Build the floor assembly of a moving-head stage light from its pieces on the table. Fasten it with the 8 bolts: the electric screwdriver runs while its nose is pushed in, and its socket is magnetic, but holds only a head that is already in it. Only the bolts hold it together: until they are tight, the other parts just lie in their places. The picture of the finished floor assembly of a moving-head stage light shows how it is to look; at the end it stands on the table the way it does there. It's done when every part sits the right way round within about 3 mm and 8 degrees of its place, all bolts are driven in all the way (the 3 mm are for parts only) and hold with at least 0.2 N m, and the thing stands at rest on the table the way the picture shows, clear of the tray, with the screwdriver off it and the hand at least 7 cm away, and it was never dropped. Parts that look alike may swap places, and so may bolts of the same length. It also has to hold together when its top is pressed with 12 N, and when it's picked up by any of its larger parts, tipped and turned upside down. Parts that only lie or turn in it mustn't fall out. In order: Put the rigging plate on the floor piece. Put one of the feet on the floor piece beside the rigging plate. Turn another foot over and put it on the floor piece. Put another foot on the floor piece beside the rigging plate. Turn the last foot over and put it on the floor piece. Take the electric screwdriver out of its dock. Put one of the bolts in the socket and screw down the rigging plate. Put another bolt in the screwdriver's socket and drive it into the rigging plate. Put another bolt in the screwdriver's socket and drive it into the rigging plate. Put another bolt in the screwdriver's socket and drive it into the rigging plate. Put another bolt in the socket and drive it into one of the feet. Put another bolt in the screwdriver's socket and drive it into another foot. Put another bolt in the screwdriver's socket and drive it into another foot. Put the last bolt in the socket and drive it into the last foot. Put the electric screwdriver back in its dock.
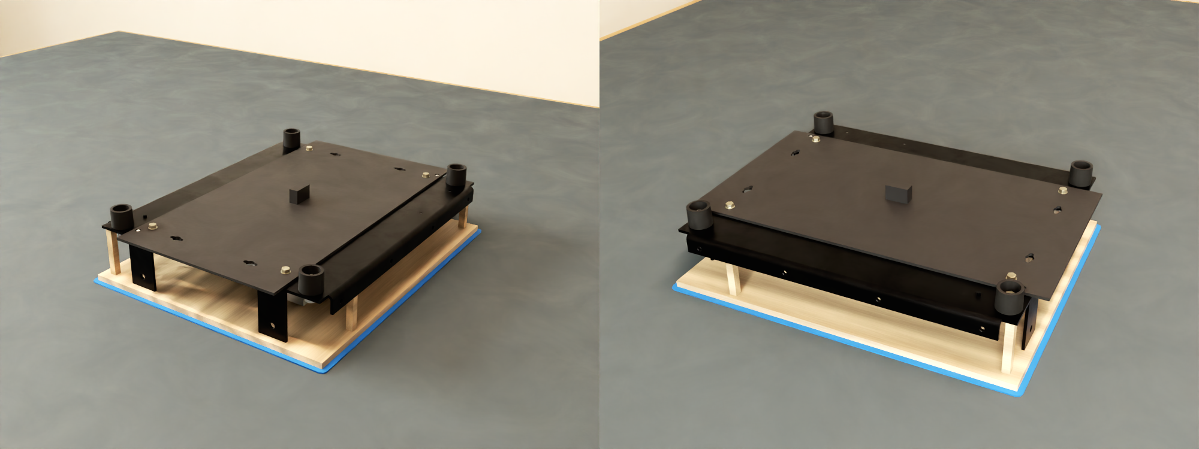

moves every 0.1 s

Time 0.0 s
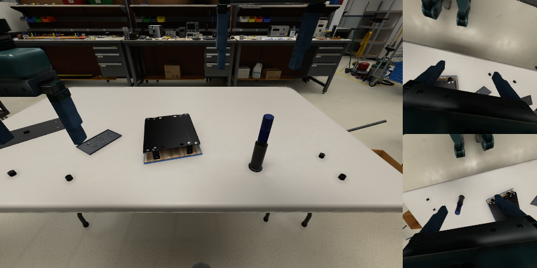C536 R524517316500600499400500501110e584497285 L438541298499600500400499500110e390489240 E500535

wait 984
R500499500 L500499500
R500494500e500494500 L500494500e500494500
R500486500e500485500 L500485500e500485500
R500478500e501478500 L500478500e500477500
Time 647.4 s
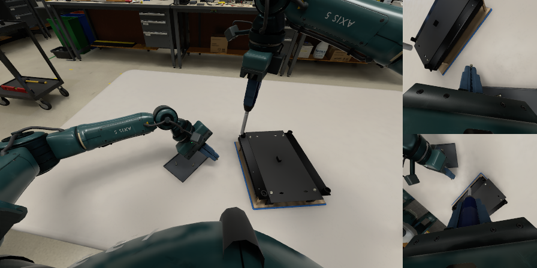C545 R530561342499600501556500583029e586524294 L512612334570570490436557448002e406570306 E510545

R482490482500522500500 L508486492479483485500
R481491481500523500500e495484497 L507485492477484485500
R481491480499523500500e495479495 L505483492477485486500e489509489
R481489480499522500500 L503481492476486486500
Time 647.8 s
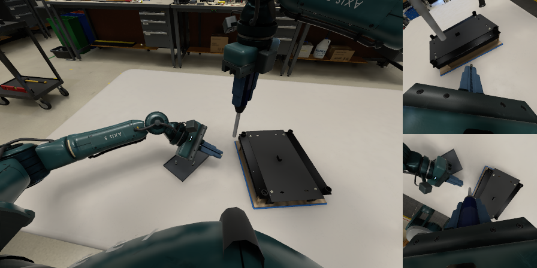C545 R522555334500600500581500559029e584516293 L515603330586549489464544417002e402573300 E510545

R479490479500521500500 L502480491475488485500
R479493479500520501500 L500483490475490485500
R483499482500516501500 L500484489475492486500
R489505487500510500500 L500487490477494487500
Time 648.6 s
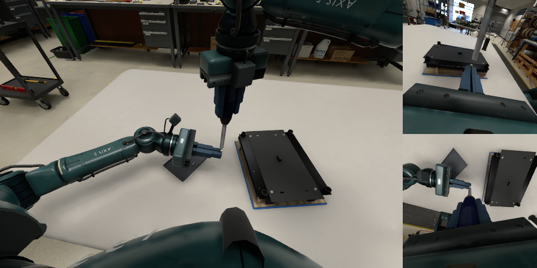C545 R513557325500600501594500534029e581513294 L514595325598515488488499401002e397583289 E510545

L500500500
hold
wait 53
R500501501
R501504501
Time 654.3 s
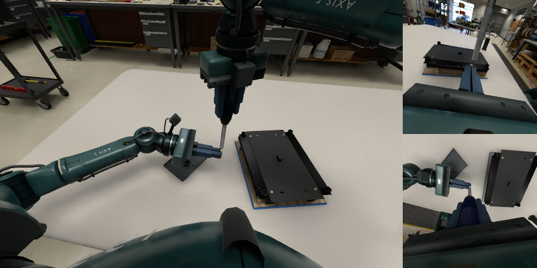C545 R513557325500600501594500534029e581514294 L514595325598515488488500401002e397583289 E510545

R501506501
R501506501
R500505500
R500504500
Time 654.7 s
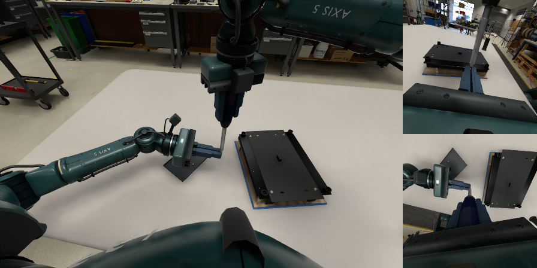C545 R514560325500600501594500534029e581515294 L514595325598515488488500401002e397583289 E510545

hold
R501500499
hold
R501500500
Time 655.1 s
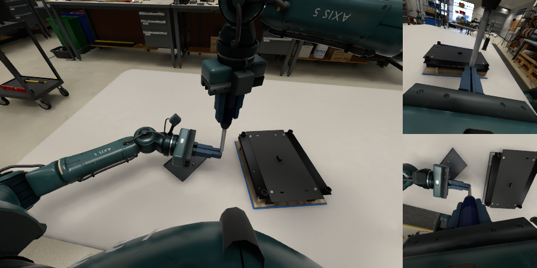C545 R514561325499600501594500534029e582515294 L514595325598515488488500401002e397583289 E510545

R500500501
R500499500500502499500
R500499499500513499500 L500499500
R501499499500525500500
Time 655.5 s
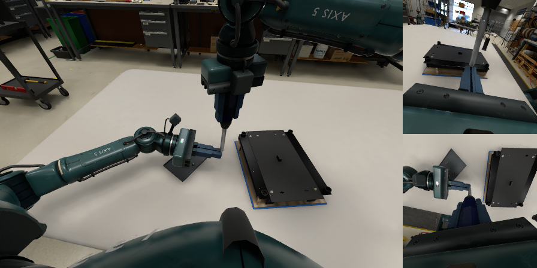C545 R514561325500600501597500526029e581515294 L514595325598515488488500401002e397583289 E510545

R501500500500530500500
R501500501500531499500
R500500500500529499500
R499500500500522499500
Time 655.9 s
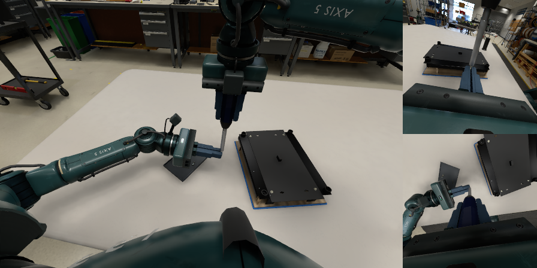C545 R514561325500600501599500485029e581513293 L514595325598515488488500401002e397583289 E510545

R499500499500500499500
R500500499500476499500
R501501499500465500500
R501501500500464500500
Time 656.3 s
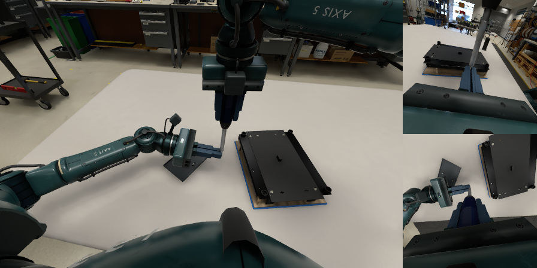C545 R514561325500600501600500497029e581514294 L514595325598515488488500401002e397583289 E510545

R500501500500463500500
R500501500499464499500
R500501500499466500500
R500501500500467500500e501503501
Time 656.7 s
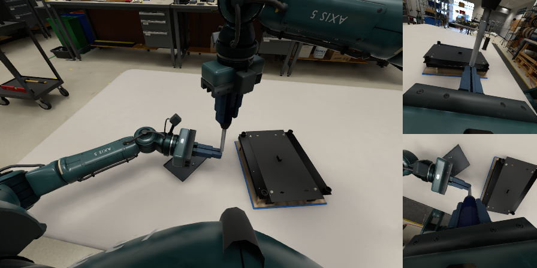C545 R514561325500600501583500555029e581517295 L514595325598515488488500401002e397583289 E510545

R500500499500469500500
R500500499499472500500
R499500499499488500500
R499500499499505500500
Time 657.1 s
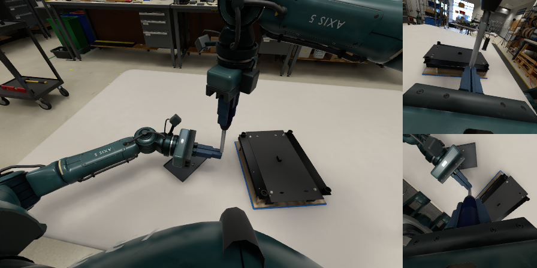C545 R513562325500600501559500581029e581518295 L514595325598515488487500401001e397583289 E510545

R499499499499508500500
hold
hold
hold
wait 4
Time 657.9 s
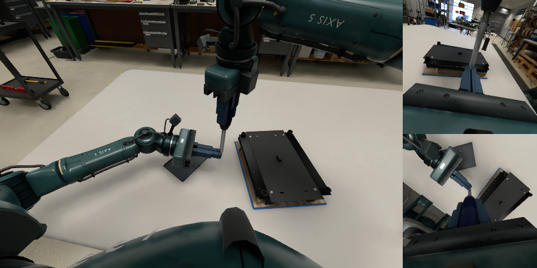C545 R513561325500600501565499576029e581518295 L514595325598515488487500401001e397583289 E510545

hold
hold
hold
hold
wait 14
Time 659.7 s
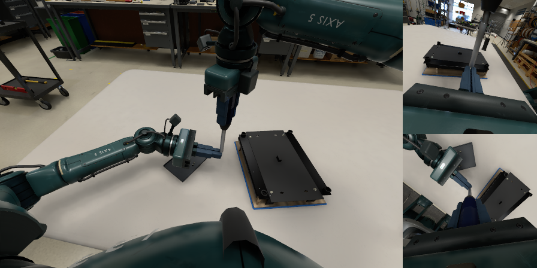C545 R513561325500600501565499576029e581518295 L514595325598515488487500401001e397583289 E510545

hold
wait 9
L500500500500500500514
L500500500500500500509
hold
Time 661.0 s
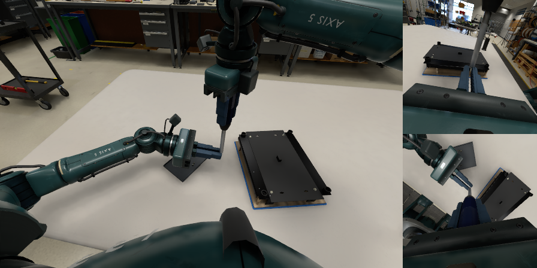C545 R513562325500600500565500576029e581518295 L514595325598515488487500401006e397583289 E510545

hold
L498500500
L492499500
L486499501502500501500
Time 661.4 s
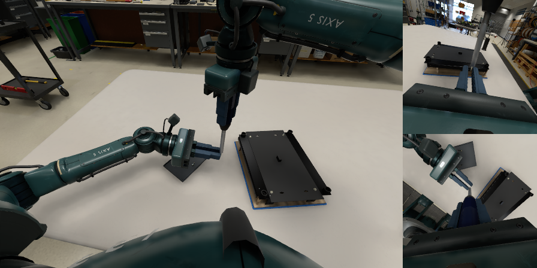C545 R513562325500600500565500576029e581518295 L512595325598515488488500401010e396582288 E510545

L488502501510502506500
L494505502518504511500
L498509504523506514500
R502499500 L499512505524508515500
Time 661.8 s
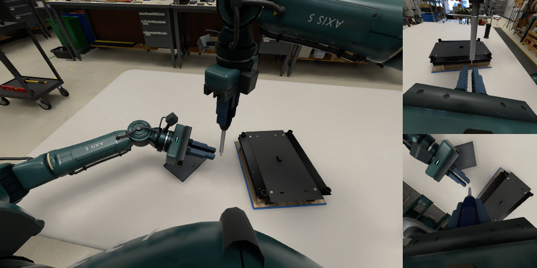C545 R513562325500600500565500576029e581518295 L509597326594532488480521404010e394577291 E510545

R508500498501499501500 L497514506524509516500
R517501495501496501500 L497514506523511516500
R529501491500493500500 L497515507522513516500
R538501489499491500500 L497516508521513516500
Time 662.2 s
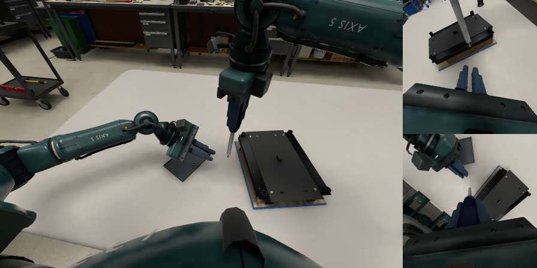C545 R521562323499600501560500580029e589519292 L508604329581557489457546422010e397571298 E510545

R543501489499488500500 L496516507521515516500
R545502489500486500500 L495515506519516516500
R545503488500485499500 L494513506517517516500
R544502488500484499500 L493512506517518516500e514487516
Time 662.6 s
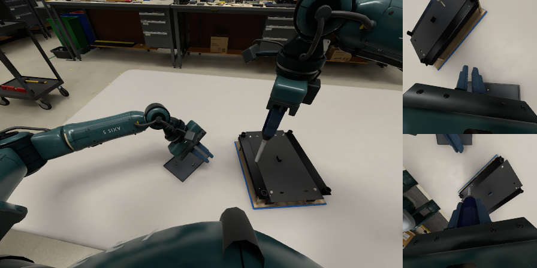C545 R540563318499600500542500591029e605523282 L505611332563577492430551451010e402567304 E510545

R544502487500483500500e532506470 L491510505516520517500
R545502487499483500500 L489508504514520517500
R545503488499484500500 L489506504512521516500
R544504488500485500500 L489506504511522517500
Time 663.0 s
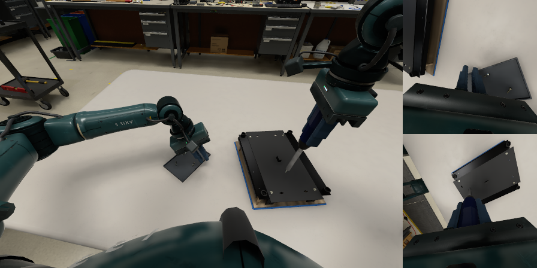C545 R560565312498600499518501598029e619528268 L501615334539592495408538487010e409562311 E510545

R543503488500485499500 L488504504510522517500
R542503488500486499500 L487503503508522517500
R539504487500489500500 L487502503506521517500
R536506487500491500500 L488501502504520515500
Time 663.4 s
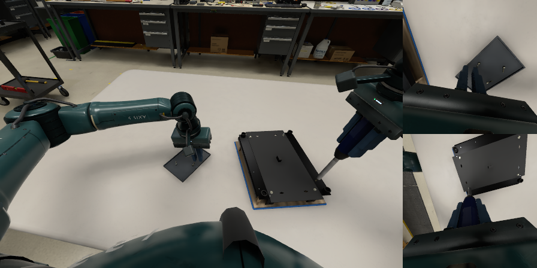C545 R578567306499600500498500600029e628532252 L495616336513599499404513523010e416557315 E510545

R524509491500494500500 L491501502502515511500
R511509495 L494502501501509508500
R503505498 L498501501501504504500
R501501500 L500500500
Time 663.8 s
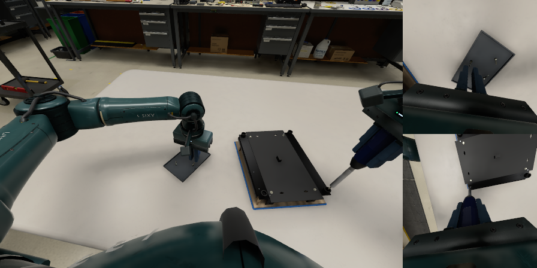C545 R585571303499600499492500600029e630534245 L492617337500600500408500539010e420554317 E510545

hold
hold
hold
hold
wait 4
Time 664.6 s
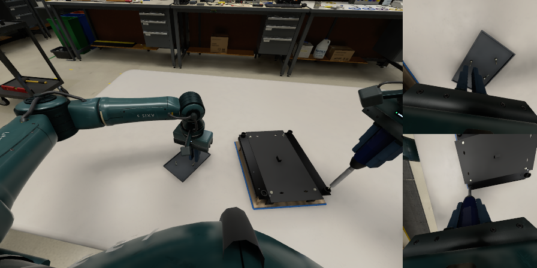C545 R585571303499600499492500600029e630534245 L492617337500600500408500538010e420554317 E510545

hold
hold
hold
hold
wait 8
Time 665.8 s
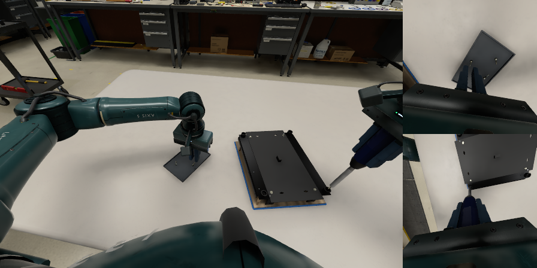C545 R585571303499600499492500600029e630534245 L492617337500600500408500538010e420554317 E510545

hold
hold
hold
hold
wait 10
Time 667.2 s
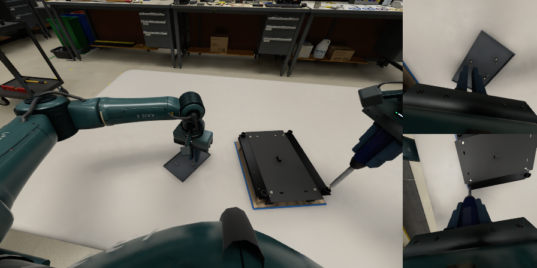C545 R585571303499600499492500600029e630534245 L492617337500600500408500538010e420554317 E510545

hold
hold
hold
hold
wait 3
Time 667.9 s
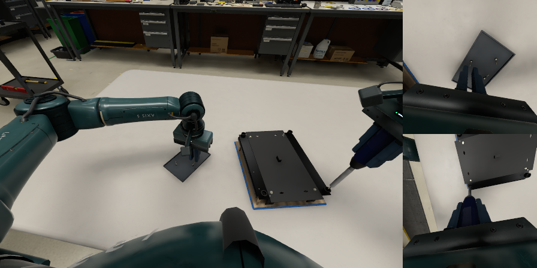C545 R585571303499600499492500600029e630534245 L492617337500600500408500538010e420554317 E510545

hold
hold
hold
hold
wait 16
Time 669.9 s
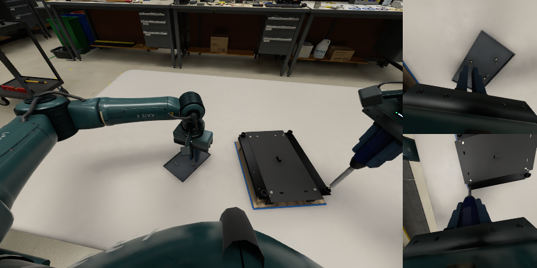C545 R585571303499600499492500600029e630534245 L492617337500600500408500538010e420554317 E510545

hold
hold
hold
hold
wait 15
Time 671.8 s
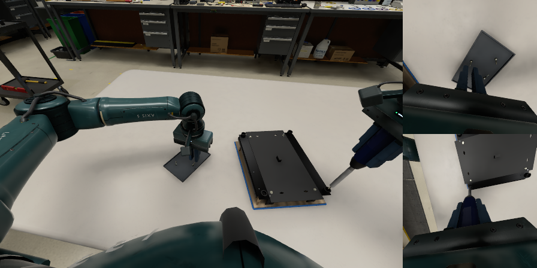C545 R585571303499600499492500600029e630534245 L492617337500600500408500538010e420554317 E510545

hold
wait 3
R500501500
R502503501
R502505501
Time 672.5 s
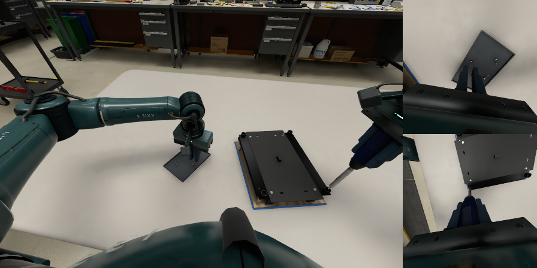C545 R585572304499600500492500600029e630534245 L492617337500600500408500538010e420554317 E510545

R501505501
R500505500
R500506500
R500505500
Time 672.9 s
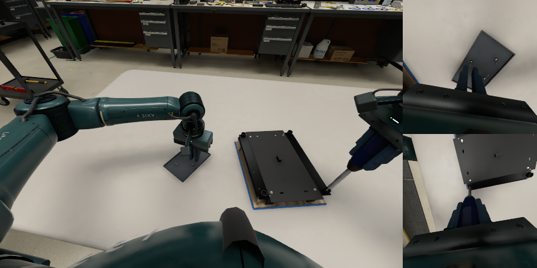C545 R586574304499600499492500600029e630535245 L492617337500600500408500538010e420554317 E510545

R499502499
R499500499
R500500500
R501500500
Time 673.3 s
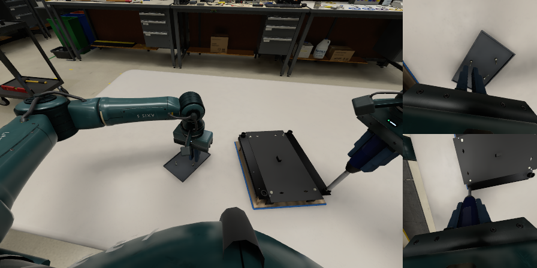C545 R585575304499600500492500600029e630535245 L492617337500600500408500538010e420554317 E510545

R501500501
R500500501
R499500500
R498500499
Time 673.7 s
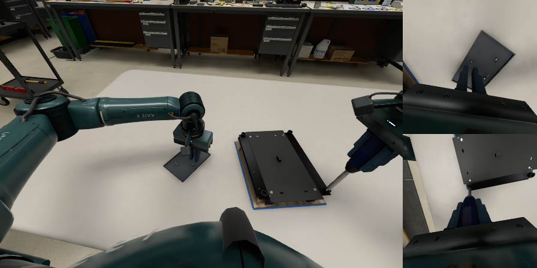C545 R586576304499600499492500600029e630535245 L492617337500600500408500538010e420554317 E510545

R499501499
R501501499
hold
R501500500
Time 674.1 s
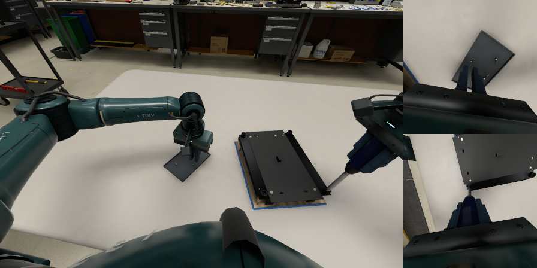C545 R586576304499600500492500600029e630536244 L492617337500600500408500538010e420554317 E510545

R499500501
R498500501
R499500501
R500500500
